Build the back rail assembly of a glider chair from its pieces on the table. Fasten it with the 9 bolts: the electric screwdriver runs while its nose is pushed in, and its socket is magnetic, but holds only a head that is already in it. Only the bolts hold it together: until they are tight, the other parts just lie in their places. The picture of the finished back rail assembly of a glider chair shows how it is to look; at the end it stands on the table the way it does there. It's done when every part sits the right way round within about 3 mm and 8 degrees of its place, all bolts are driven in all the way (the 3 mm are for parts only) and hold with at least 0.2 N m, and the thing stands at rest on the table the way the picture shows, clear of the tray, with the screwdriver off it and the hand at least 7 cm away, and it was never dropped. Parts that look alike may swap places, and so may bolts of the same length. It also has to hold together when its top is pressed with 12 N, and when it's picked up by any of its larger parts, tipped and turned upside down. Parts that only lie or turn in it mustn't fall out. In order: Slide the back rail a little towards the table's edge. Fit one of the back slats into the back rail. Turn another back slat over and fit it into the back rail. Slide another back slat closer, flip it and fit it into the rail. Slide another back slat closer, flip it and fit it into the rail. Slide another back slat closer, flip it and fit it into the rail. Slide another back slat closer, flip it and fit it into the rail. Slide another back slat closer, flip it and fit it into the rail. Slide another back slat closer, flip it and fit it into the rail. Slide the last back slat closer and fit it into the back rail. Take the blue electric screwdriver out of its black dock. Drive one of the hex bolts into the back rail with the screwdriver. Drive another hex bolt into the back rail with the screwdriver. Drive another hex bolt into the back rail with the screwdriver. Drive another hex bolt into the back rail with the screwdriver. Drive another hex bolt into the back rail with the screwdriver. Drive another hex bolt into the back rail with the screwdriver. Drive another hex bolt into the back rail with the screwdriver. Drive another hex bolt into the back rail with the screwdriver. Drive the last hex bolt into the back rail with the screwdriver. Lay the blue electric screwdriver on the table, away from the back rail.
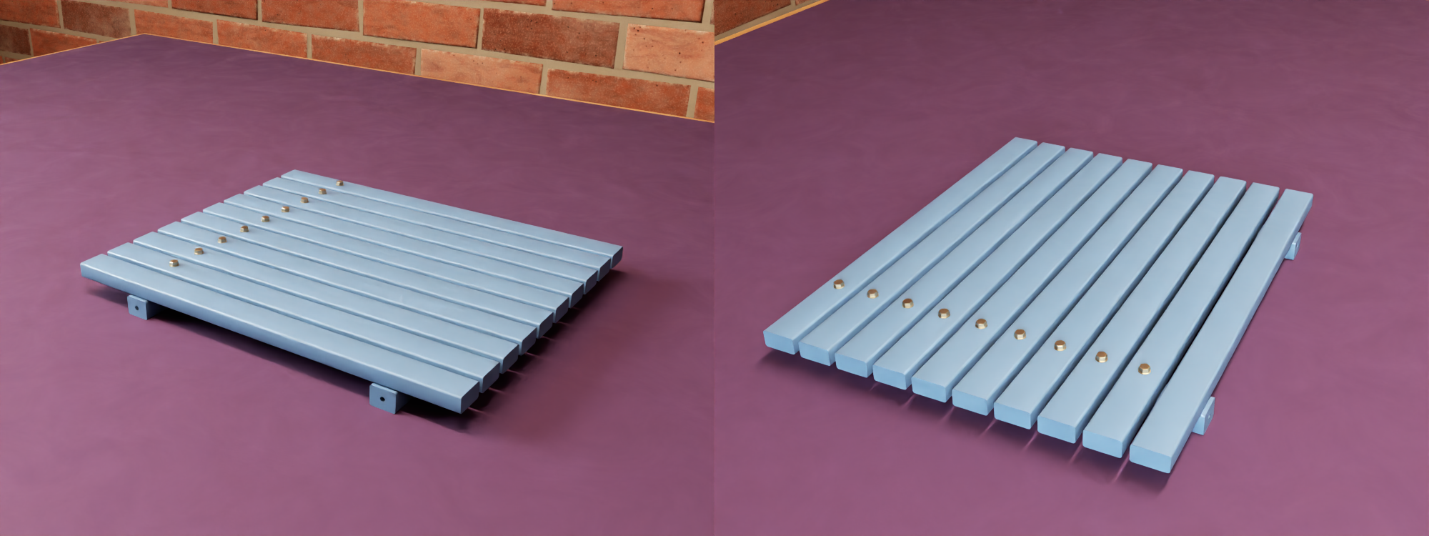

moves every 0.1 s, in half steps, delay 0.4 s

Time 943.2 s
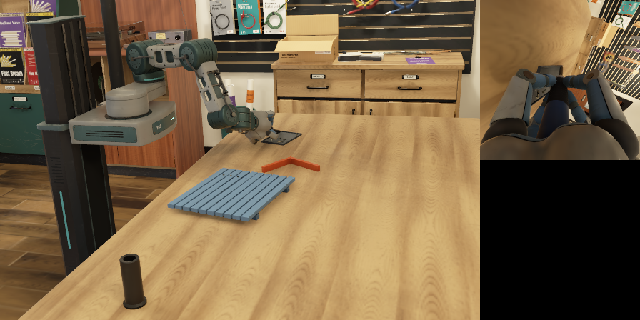C519 R516641763536538585555418514024t500478655i520500655m500521655r479500655e462562712

R505478496491496499500t499519490i473501484m494468479r535501476
R503470497487496500500t499519490i473501484m494468479r535501476
R506468498484498503500t499519490i473501484m494468479r535501476
R509464501481498506500t499519490i473501484m494468479r535501476
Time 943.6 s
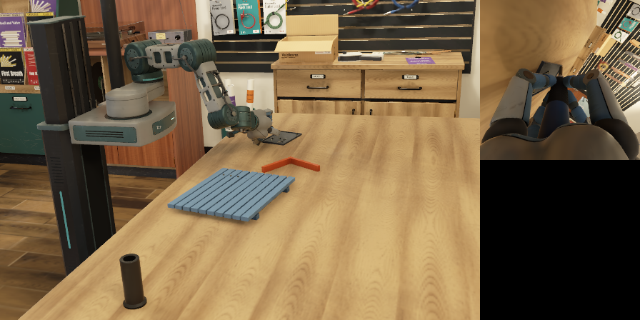C519 R516640763536539585542412522024t500478655i520500655m500521655r479500655e461563713

R511458503477498507500t499519490i473501484m494468479r535501476
R513454506473498507500t499519490i473501484m494468479r535501476e479434551
R513454506471498507500t499519490i473501484m494468479r535501476
R511458509475498508500t499519490i473501484m494468479r535501476
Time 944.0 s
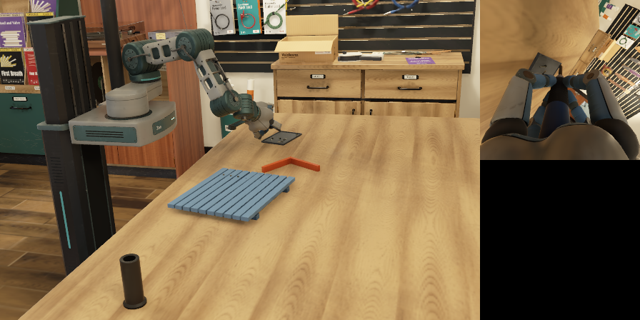C519 R518635763534547581542415532024t500478655i520500655m500521655r479500655e459555716

R511466507481498506500t499519490i473501484m494468479r535501476
R508480504487498504500t499519490i473501484m494468479r535501476
R505486503t499519490i473501484m494468479r535501476
R503490501496500499500t499519490i473501484m494468480r535501476
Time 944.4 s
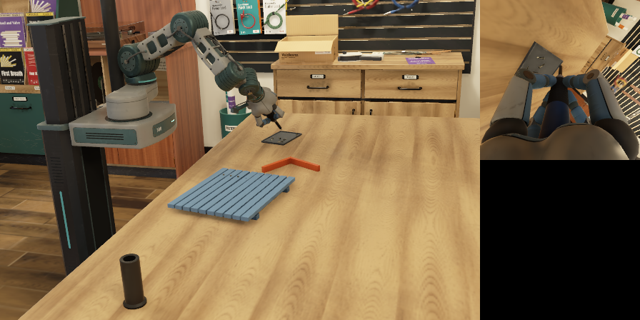C519 R520626764530564571546425548024t500478655i520500655m500521655r479500655e455541726

Rt499519490i473501484m494468480r535501476
Rt499519490i473501484m494468480r535501476
Rt499519490i473501484m494468479r535501476
Rt499519490i473501484m494468479r535501476
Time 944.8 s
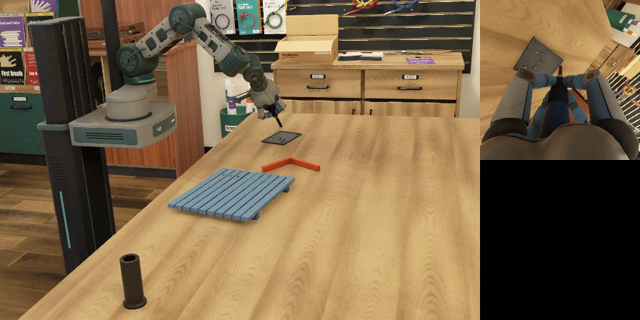C519 R521622765527570566547431554024t500478655i520500655m500521655r479500655e454535732

R499498498t499519490i473501484m494468479r535501476
Rt499519490i473501484m494468479r535501476
Rt499519490i473501484m494468479r535501476
Rt499519490i473501484m494468479r535501476
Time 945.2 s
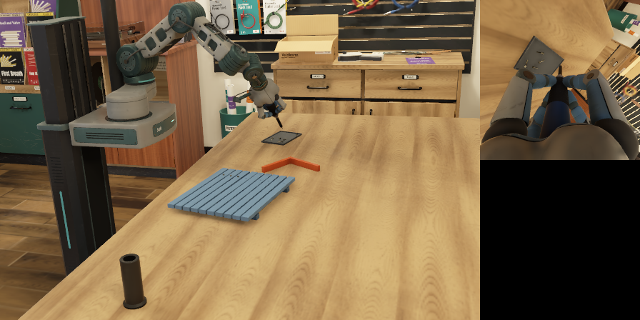C519 R521622765527571565547431555024t500478655i520500655m500521655r479500655e453534732

Rt499519490i473501484m494468479r535501476
Rt499519489i473501483m494468479r535501475
Rt499519489i473501483m494468479r535501475
Rt499519490i473501484m494468479r535501476
Rt499519490i473501484m494468479r534501477
Rt499519490i473501483m494468479r534501477
Rt499519490i473501484m494468479r534501477
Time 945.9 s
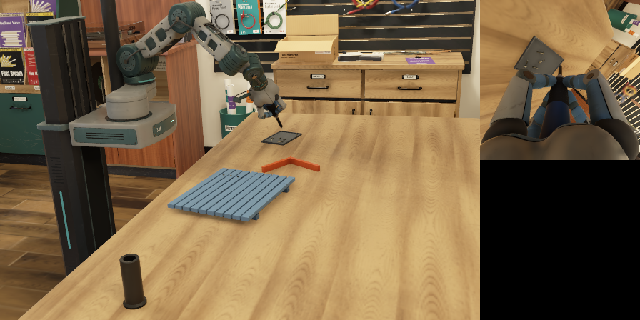C519 R521622764527571565547431555024t500478655i520500655m500521655r479500655e453534732

Rt499519490i473501483m494468479r534501476
R498496494t499519490i473501483m494468479r534501476
R498490486496498499500t499519490i473501483m494468479r534501476
R494484475491496499500t499519490i473501483m494468479r534501476
R490476463487492498500t499519490i473501484m494468479r534501477
R487472452485490499500t499519490i473501484m494468479r534501477
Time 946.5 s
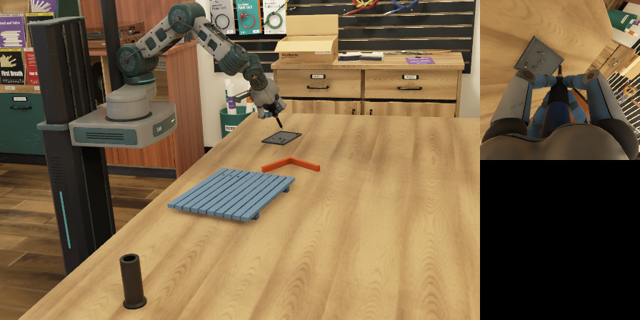C519 R521622764527571565547431555024t500478655i520500655m500521655r479500655e453534732

R487466439480486498500t499519490i473501483m494468479r534501476
R483462428476484497500t499519490i473501483m494468479r534501476e478482497
R481460416470482497500t499519490i473501483m494468479r534501476
R479462408468478498500t499519490i473501484m494468479r534501477
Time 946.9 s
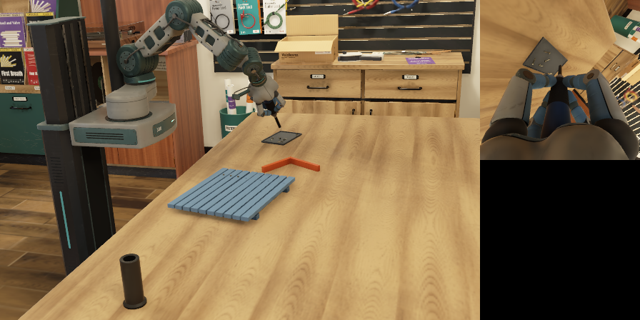C519 R520619758526575561544435562024t500478655i520500655m500521655r479500655e451532732

R479464404468476500500t499519490i473501483m494468479r534501476
R478470400467474502500t499519490i473501483m494468479r534501476
R478472400465474503500t499519490i473501483m494468479r534501476
R478476400465474503500t499519490i473501483m494468479r534501476
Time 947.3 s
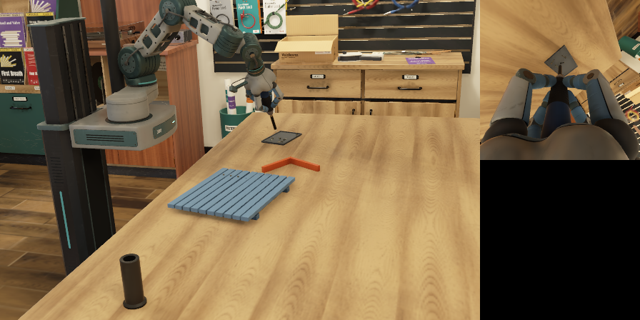C519 R516611742521585549534447578024t500478655i520500655m500521655r479500655e447528731

R478480400468472504500t499519490i473501483m494468479r534501476e491516492
R478484400466470507500t499519490i473501483m494468479r534501476
R479488397467470509500t499519490i473501483m494468479r534501476e495528497
R479492402468472510500t499519490i473501483m494468479r534501476e500526506
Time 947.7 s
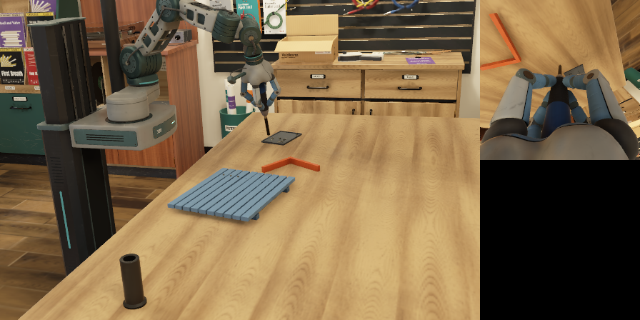C519 R511606721512594531519467593024t500478655i520500655m500521655r479500655e445525730

R481498407470474510500t499519490i473501483m494468479r534501476e510528511
R481502416471474509500t499519490i473501483m494468479r535501476e525516517
R484506423474476511500t499519490i473501483m494468479r535501476
R484512430475478512500t499519490i473501483m494468479r534501476
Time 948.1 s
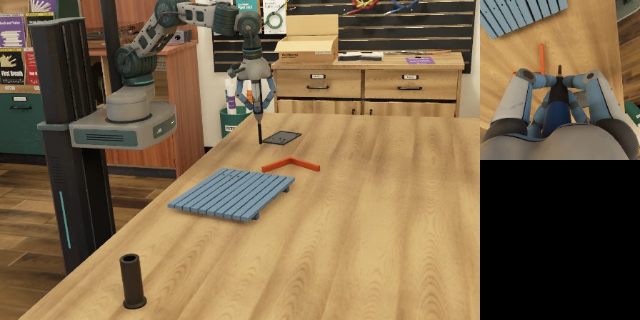C519 R506603699503599511499489599024t500478655i520500655m500521655r479500655e443529728

R485512440478482511500t499519490i473501483m494468479r534501476
R486512450482486510500t499519490i473501484m494468479r535501476e529484499
R490510463486488509500t499519490i473501484m494468479r535501476
R493508473490490507500t499519490i473501483m494468479r535501476
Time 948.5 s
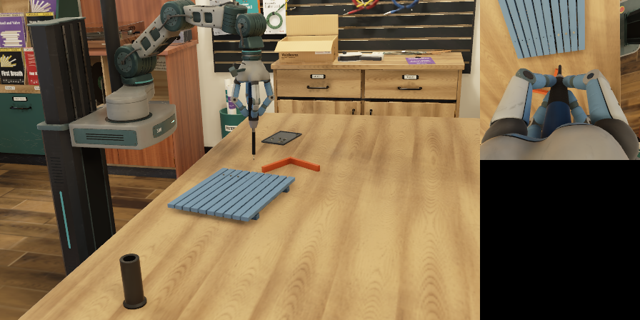C519 R503604681496600493482506598024t500478655i520500655m500521655r479500655e448532730

R496504480493494504500t499519490i473501483m494468479r534501476e511490496
R495504485494496502500t499519490i473501483m494468479r534501476
R499502490496498501500t499519490i473501483m494468479r534501476
R498502494t499519490i473501484m494468479r535501476
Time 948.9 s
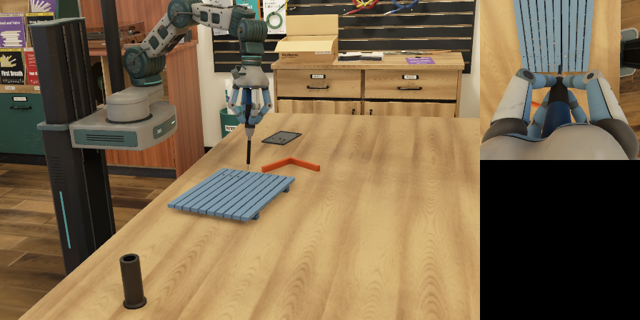C519 R500607671491598482471515594024t500478655i520500655m500521655r479500655e453530729

Rt499519490i473501484m494468479r535501476
Rt499519490i473501483m494468479r534501476
Rt499519490i473501483m494468479r534501476
Rt499519490i473501483m494468479r534501476
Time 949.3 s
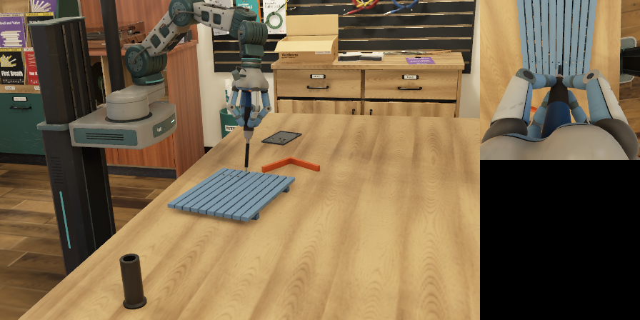C519 R499608668490597478468517593024t500478655i520500655m500521655r479500655e455529729

Rt499519490i473501484m494468479r535501476
R500498500500498500500t499519490i473501484m494468479r535501476
Rt499519490i473501483m494468478r534501476
R498498501500500500500t499519490i473501483m494468478r534501476
Rt499519490i473501483m494468478r534501476
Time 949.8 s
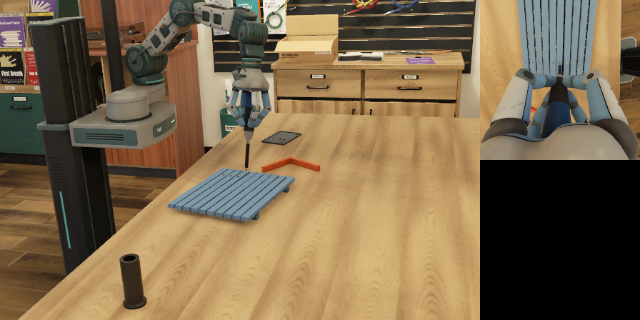C519 R499608668490597478468518593024t500478655i520500655m500521655r479500655e455529728

Rt499519490i473501484m494468479r535501476
Rt499519490i473501484m494468479r535501476
Rt499519490i473501483m494468478r534501476
R501500497t499519490i473501483m494468478r534501476
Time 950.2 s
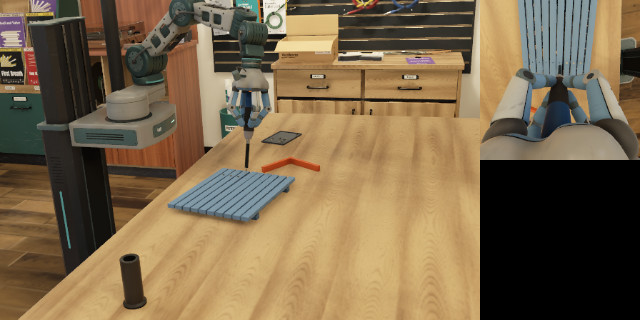C519 R499608668490597478468518593024t500478655i520500655m500521655r479500655e455529729

R500504494501500502500t499519490i473501483m494468478r534501476
R501508491t499519490i473501483m494468479r535501476
R501508489501500502500t499519490i473501483m494468479r535501476
R500506494t499519490i473501483m494468478r534501476
R499506496t499519490i473501483m494468478r534501476
R500504500t499519490i473501483m494468478r534501476
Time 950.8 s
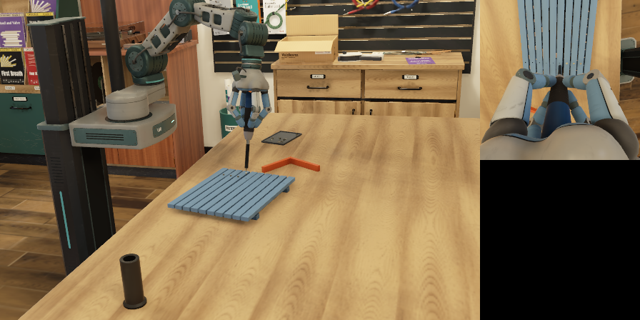C519 R499608668489597478468517593024t500478655i520500655m500521655r479500655e456529728

R498504501t499519490i473501483m494468479r535501476
R501502502t499519490i473501483m494468479r535501476
R501500504t499519491i473501484m494468479r534501477
R500500500504500499500t499519491i473501484m494468479r534501477
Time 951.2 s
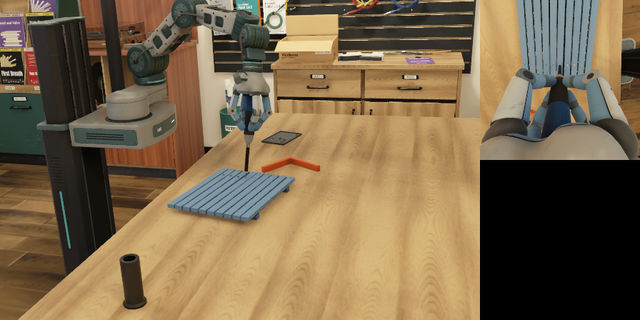C519 R499610666489597479468517593024t500478655i520500655m500521655r479500655e457530727

R495498491511500494500t499519490i473501483m494468478r535501476
R489494478517502493500t499519490i473501484m494468479r535501476
R484492471520500489500t499519490i473501484m494468479r535501476
R486496471518500490500t499519490i473501484m494468479r535501476
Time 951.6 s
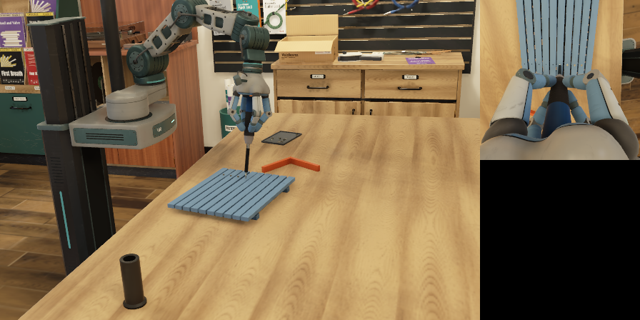C519 R499611666489597478467517593024t500478655i520500655m500521655r479500655e457530727

R486498475516500491500t499519490i473501484m494468479r535501476
R487498479515500493500t499519490i473501484m494468479r535501476
R488498483513500494500t499519490i473501484m494468479r535501476
R492500488t499519490i473501483m494468478r534501476
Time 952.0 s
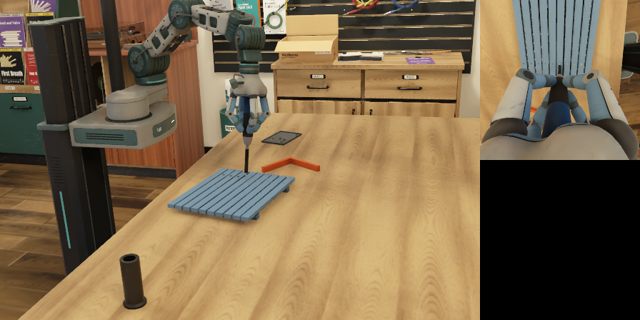C519 R498611663493599488468509594024t500478655i520500655m500521655r479500655e454530722

R494500496503500497500t499519490i473501483m494468479r534501476
R497498499t499519490i473501483m494468479r535501476
Rt499519490i473501484m494468479r535501476
Rt499519490i473501484m494468479r535501476
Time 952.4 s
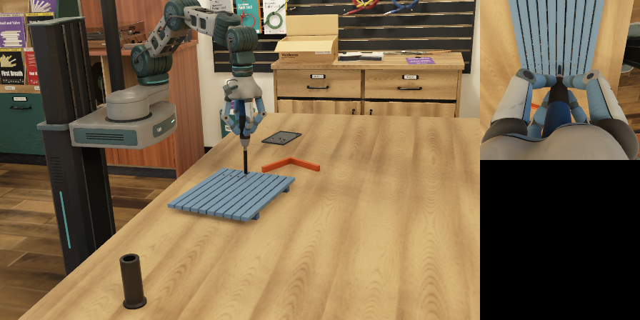C519 R495611659498600498468501595024t500478655i520500655m500521655r479500655e452531715

Rt499519490i473501483m494468479r535501476
Rt499519490i473501483m494468479r535501476
Rt499519490i473501483m494468479r535501476
Rt499519490i473501483m494468479r535501476
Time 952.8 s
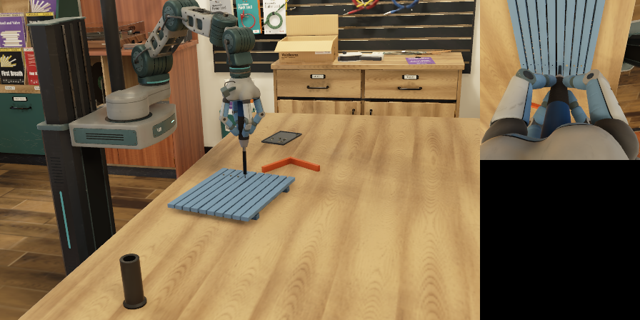C519 R495611658499600500468500595024t500478655i520500655m500521655r479500655e451531714

Rt499519490i473501483m494468479r535501476
R502498499t499519490i473501484m494468479r535501476
R504500499t499519490i473501484m494468479r535501476
R504502499t499519490i473501484m494468479r535501476
Rt499519490i473501484m494468479r535501476
Rt499519490i473501484m494468479r535501476
Rt499519490i473501484m494468479r535501476
Rt499519490i473501483m494468479r535501476
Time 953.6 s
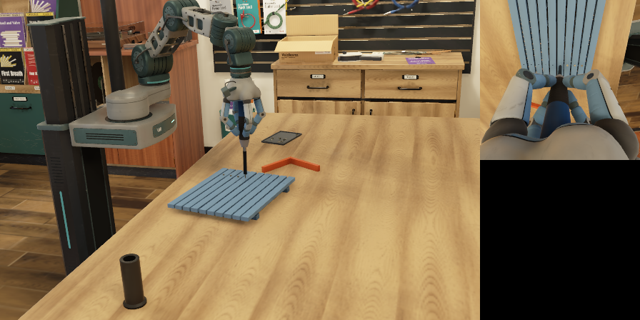C519 R495611658499600500468500595024t500478655i520500655m500521655r479500655e451531714

Rt499519490i473501483m494468479r535501476
Rt499519490i473501483m494468479r535501476
Rt499519490i473501484m494468479r535501476
Rt499519490i473501484m494468479r535501476
Rt499519490i473501483m494468479r535501476
Rt499519490i473501483m494468479r535501476
Rt499519490i473501483m494468479r535501476
Rt499519490i473501483m494468479r535501476
R500502500t499519490i473501483m494468479r535501476
R500504500t499519490i473501483m494468479r535501476
R500506500t499519490i473501483m494468479r535501476
R500506500t499519490i473501484m494468479r535501476
R500506500t499519490i473501484m494468479
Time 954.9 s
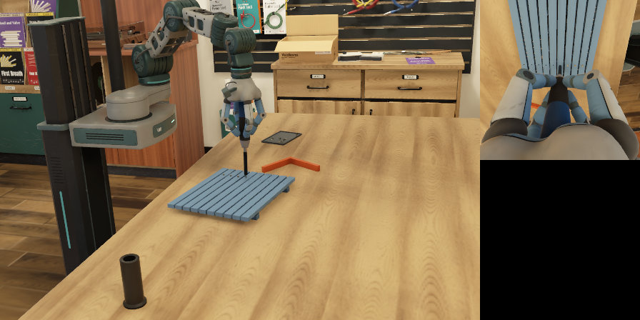C519 R495612658499600500468500595024t500478655i520500655m500521655r479500655e452531714

R500508500t499519490i473501484m494468479r534501477
Rt499519490i473501484m494468479r534501477
Rt499519490i473501484m494468479r534501477
R500508500t499519490i473501483m494468479r535501476
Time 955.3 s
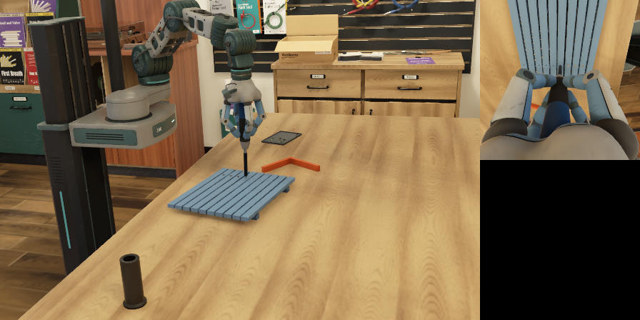C519 R496613658499600499468500595024t500478655i520500655m500521655r479500655e452531713

Rt499519490i473501483m494468479r535501476
Rt499519490i473501484m494468479r534501477
Rt499519490i473501484m494468479r534501477
R500506500t499519490i473501484m494468479r534501477
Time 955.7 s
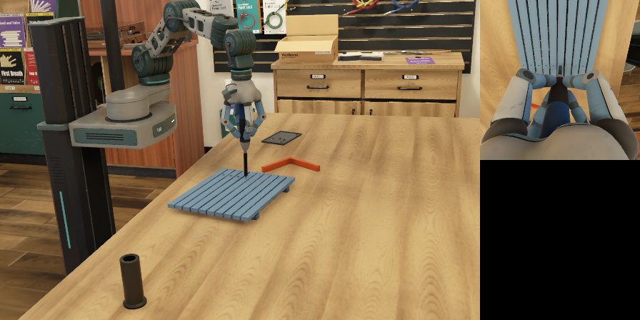C519 R496613658499600499468500595024t500478655i520500655m500521655r479500655e452531713

Rt499519490i473501484m494468479r534501476
R500508500t499519490i473501484m494468479r534501476
Rt499519490i473501484m494468479
Rt499519490i473501484m494468479
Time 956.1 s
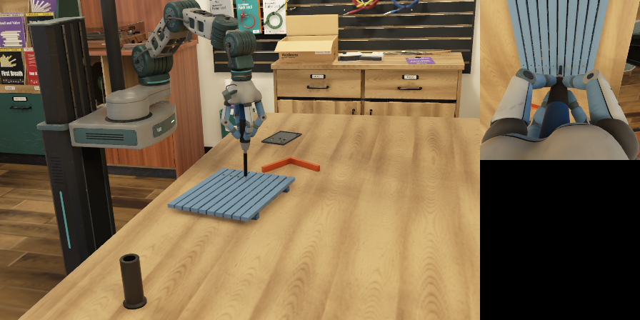C519 R496613658499600499468500595024t500478655i520500655m500521655r479500655e452532713

R500508500t499519490i473501484m494468479
Rt499519490i473501484m494468479
Rt499519490i473501484m494468479
Rt499519490i473501484m494468479r534501477
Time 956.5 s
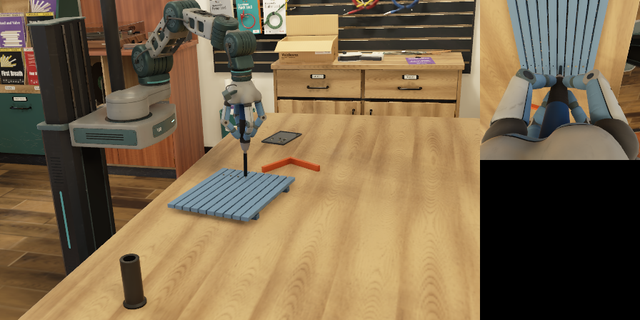C519 R496613658499600499468500595024t500478655i520500655m500521655r479500655e452532713

R500508500t499519490i473501484m494468479r534501477
Rt499519490i473501484m494468479
Rt499519490i473501484m494468479
R500508500t499519490i473501484m494468479
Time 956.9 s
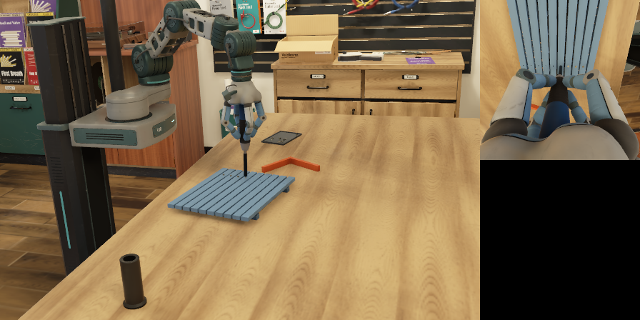C519 R496614658499600499468500595024t500478655i520500655m500521655r479500655e452532713

Rt499519490i473501484m494468479
Rt499519490i473501484m494468479
R500508500t499519490i473501484m494468479
Rt499519490i473501484m494468479
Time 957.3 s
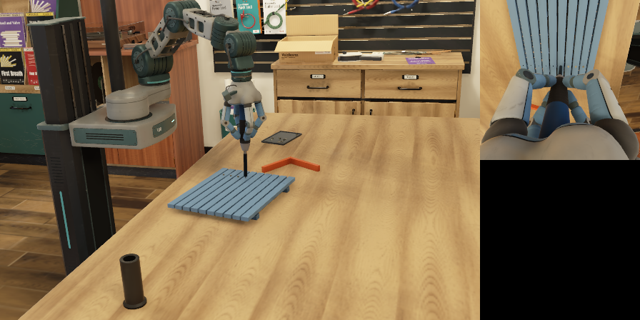C519 R496614658499600499468500595024t500478655i520500655m500521655r479500655e452532713

Rt499519490i473501484m494468479
R500508500t499519490i473501484m494468479
Rt499519490i473501484m494468479
Rt499519490i473501484m494468479
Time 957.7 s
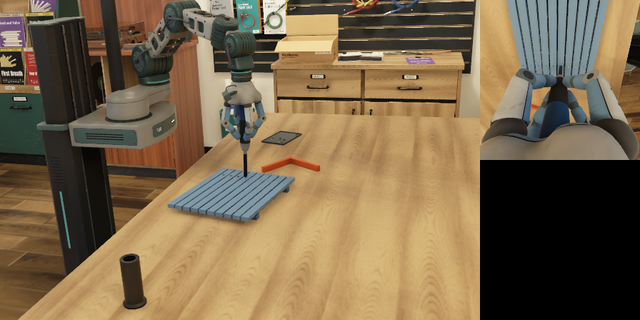C519 R496614658499600499468500595024t500478655i520500655m500521655r479500655e452532713

R500508500t499519490i473501484m494468479
Rt499519490i473501484m494468479
Rt499519490i473501484m494468479
Rt499519490i473501484m494468479
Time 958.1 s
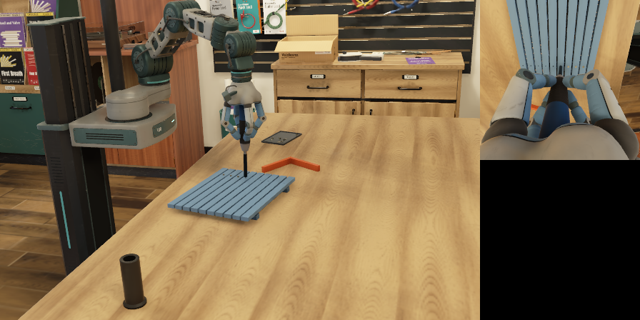C519 R496614658499600499468500595024t500478655i520500655m500521655r479500655e452532713

Rt499519490i473501484m494468479e546378473
R500504500t499519490i473501484m494468479
Rt499519490i473501484m494468479r535501475
R492506501t499520490m494468479
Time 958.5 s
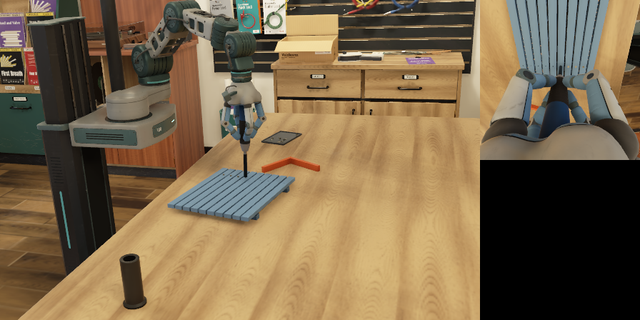C519 R496614658499600499468500595024t500478655i520500655m500521655r479500655e452532713

R496504508t499520490m494469480r534501477
Rt499520489m494468479r533501478
Rt499520490m494468480
R498506501t499520490m494468480r534501477
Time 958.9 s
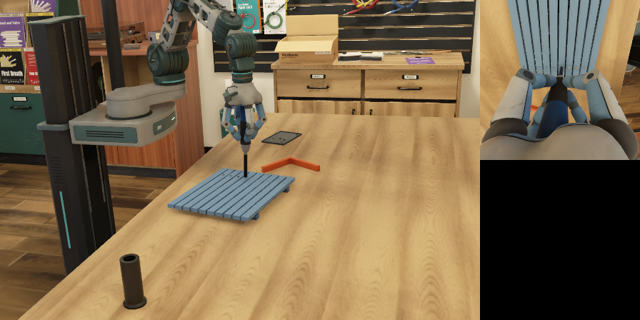C519 R496614657499600499468501595024t500478655i520500655m500521655r479500655e457516710

Rt499520490m494468480
R501508502t499520489m494468479
R501508502t499520489m494468479
Rt499520489m494468479
